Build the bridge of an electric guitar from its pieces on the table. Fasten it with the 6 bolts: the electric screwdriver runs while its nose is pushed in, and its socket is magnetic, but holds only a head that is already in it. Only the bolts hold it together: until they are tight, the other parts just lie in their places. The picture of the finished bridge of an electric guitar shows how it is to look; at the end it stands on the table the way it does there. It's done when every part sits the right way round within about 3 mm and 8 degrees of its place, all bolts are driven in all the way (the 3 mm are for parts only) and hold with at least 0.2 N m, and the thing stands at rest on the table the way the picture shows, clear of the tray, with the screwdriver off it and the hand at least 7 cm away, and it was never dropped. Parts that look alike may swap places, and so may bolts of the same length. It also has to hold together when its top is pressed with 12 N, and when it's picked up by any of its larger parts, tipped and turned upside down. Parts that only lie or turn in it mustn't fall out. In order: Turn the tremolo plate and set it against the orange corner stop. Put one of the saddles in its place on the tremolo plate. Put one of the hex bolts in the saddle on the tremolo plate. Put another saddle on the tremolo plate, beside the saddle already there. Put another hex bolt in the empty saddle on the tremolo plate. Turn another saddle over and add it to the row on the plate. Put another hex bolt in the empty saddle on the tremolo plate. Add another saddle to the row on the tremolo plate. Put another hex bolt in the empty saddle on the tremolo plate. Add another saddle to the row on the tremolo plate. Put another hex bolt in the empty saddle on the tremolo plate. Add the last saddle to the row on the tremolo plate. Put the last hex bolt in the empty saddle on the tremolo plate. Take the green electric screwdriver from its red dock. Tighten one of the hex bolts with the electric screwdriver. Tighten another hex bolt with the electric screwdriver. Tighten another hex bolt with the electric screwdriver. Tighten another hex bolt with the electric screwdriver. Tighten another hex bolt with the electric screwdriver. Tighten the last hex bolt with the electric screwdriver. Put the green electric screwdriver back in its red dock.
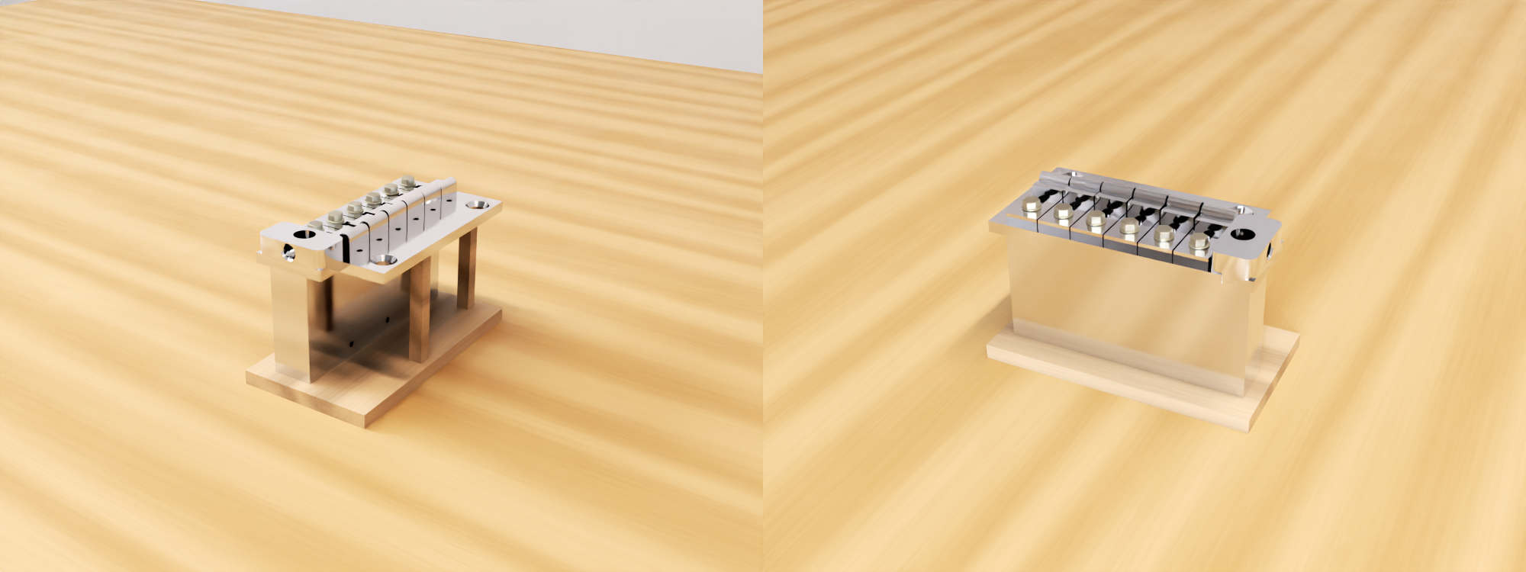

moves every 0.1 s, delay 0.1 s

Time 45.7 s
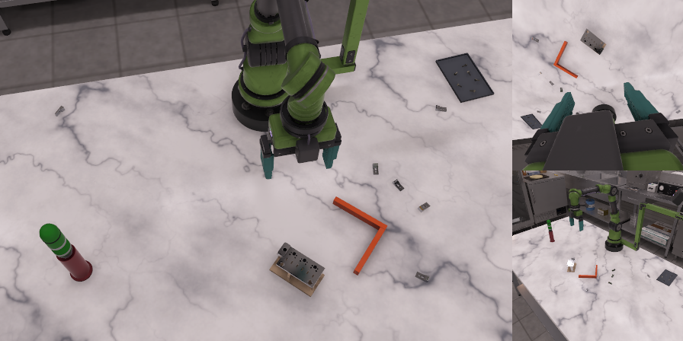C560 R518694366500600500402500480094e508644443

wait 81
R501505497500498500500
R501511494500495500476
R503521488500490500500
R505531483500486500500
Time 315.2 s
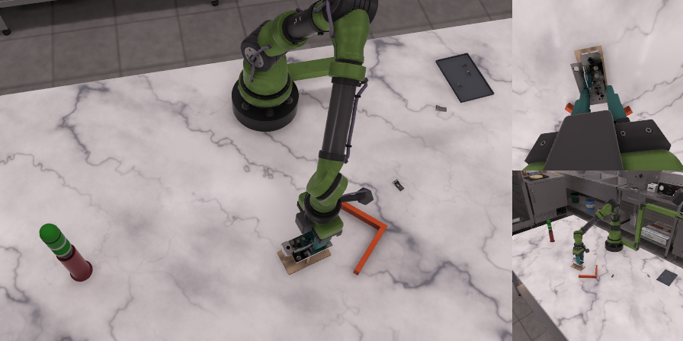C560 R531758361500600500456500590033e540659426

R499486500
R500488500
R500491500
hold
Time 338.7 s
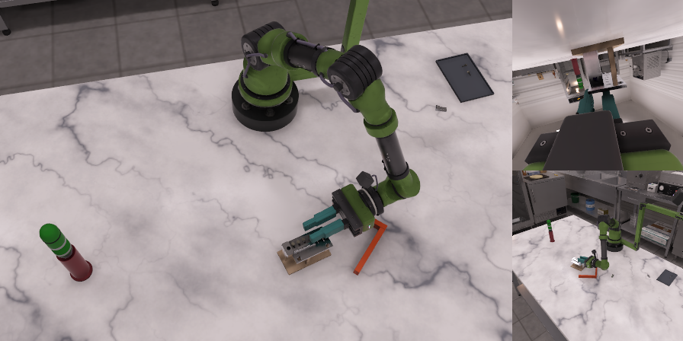C560 R527754361411515457544500410012e543679406

hold
hold
hold
R500498500
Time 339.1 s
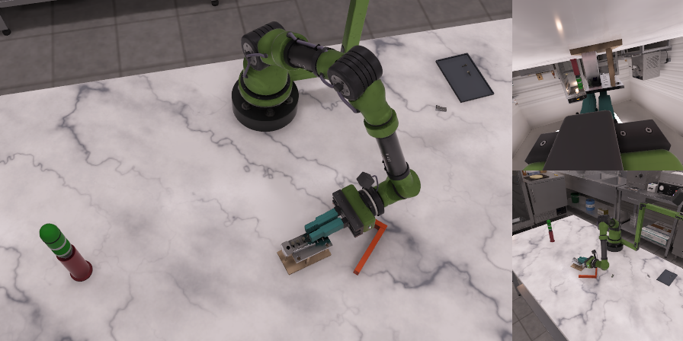C560 R527754361411515457544500410010e543679405

R501496500
R503495501
R505494502500500500529
R509492504
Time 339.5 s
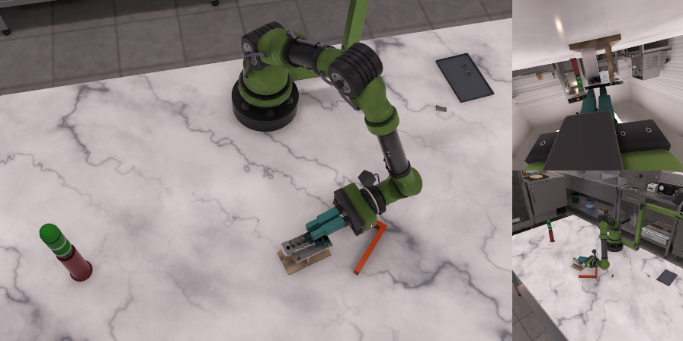C560 R528753361411515457544500410010e543678406

R513492506
R515493508
R513495508
R510496506
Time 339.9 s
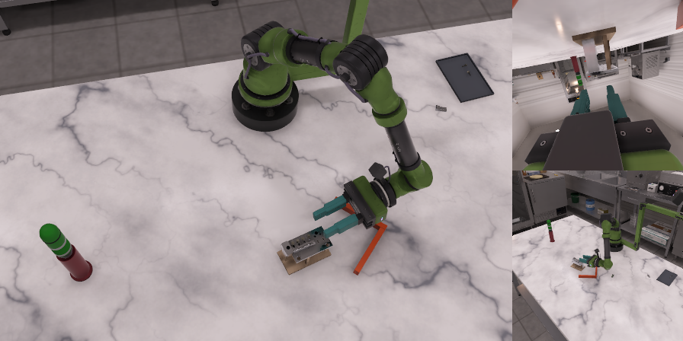C560 R533750364411515456544500410039e546676409

R507497503e501500500
hold
hold
hold
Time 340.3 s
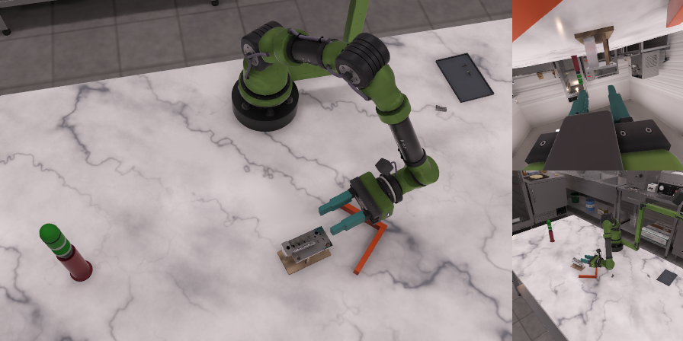C560 R536749365411515457544500410039e547676410

hold
hold
hold
hold
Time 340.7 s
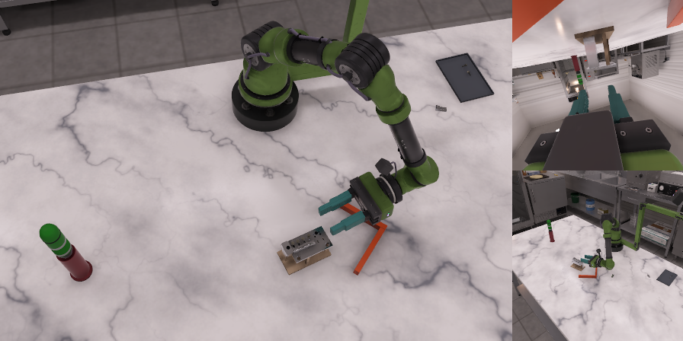C560 R536749365411515457544500410039e547676410

hold
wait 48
R499501500
R497502498
R493504495
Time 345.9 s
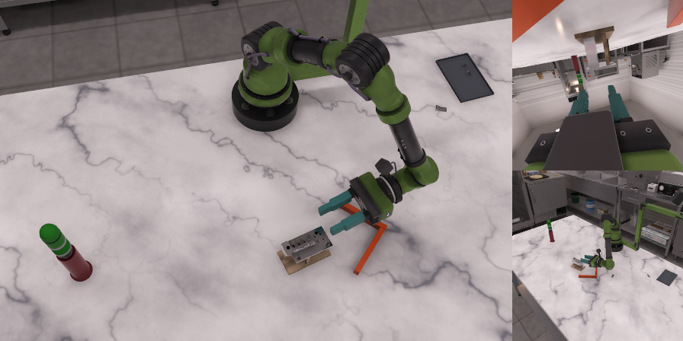C560 R535749365411515457544500410039e547676410

R489507492
R487508490
R487508490
R489508492
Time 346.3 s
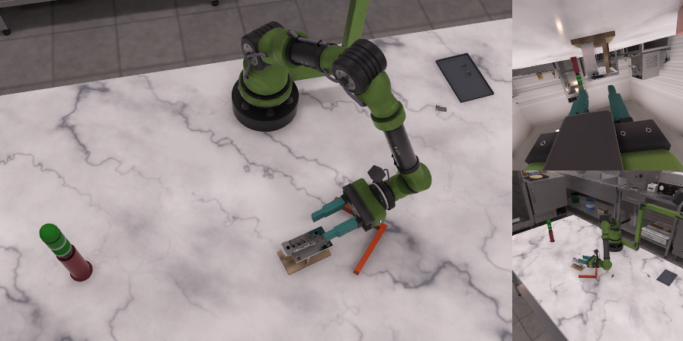C560 R531751362411515457544500410039e545678408

R492507494
R495506497
R497505498
R499505499
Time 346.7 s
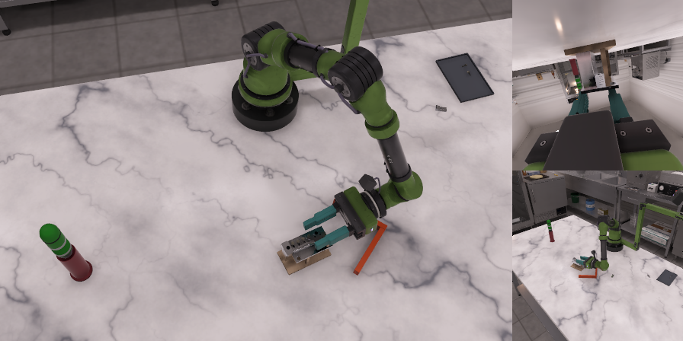C560 R528755359411515457544500410039e544680405

R499503500
R499502500
hold
hold
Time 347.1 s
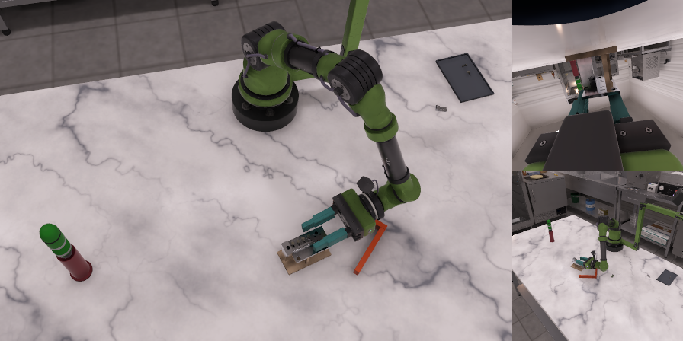C560 R527756359411515456544500410039e544681404

R500500501500500500461
hold
R501500500
hold
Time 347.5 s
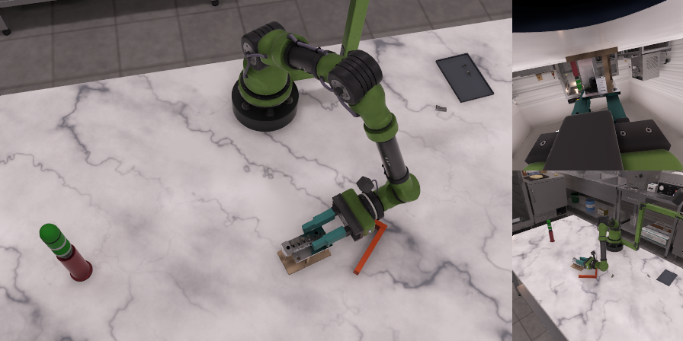C560 R527756359411515456544500410028e544681404

hold
hold
hold
hold
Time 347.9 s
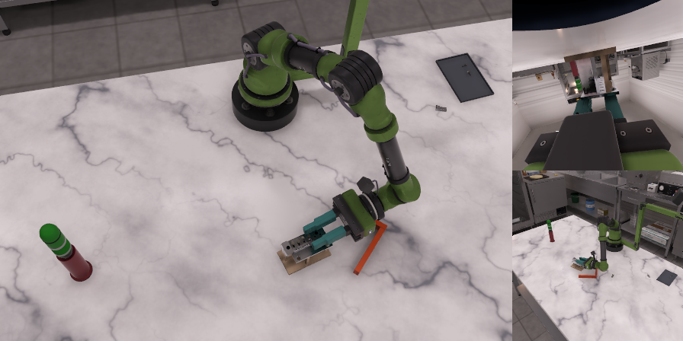C560 R527756359411515456544500410027e544681404

hold
hold
hold
hold
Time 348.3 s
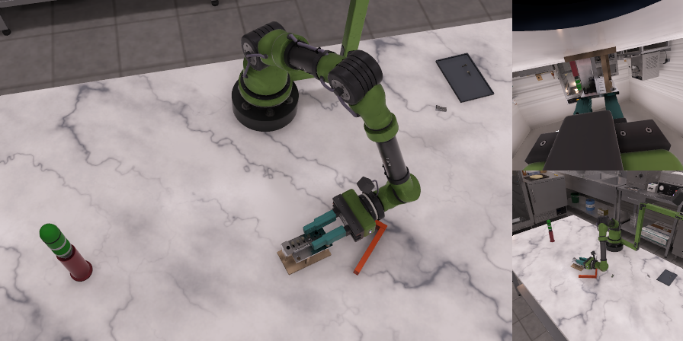C560 R527756359411515456544500410027e544681404

hold
hold
R499500502
hold
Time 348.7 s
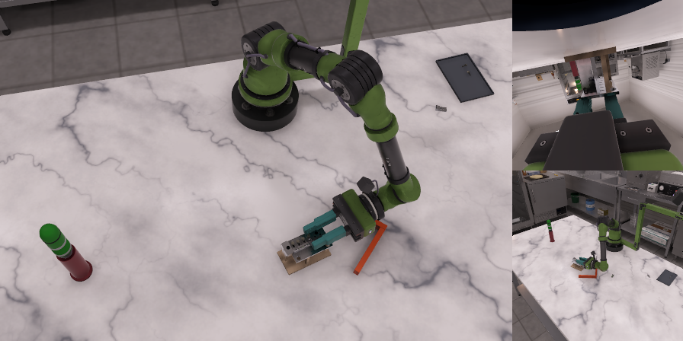C560 R527756359411515456544500410027e544681404

R500500502
hold
hold
hold
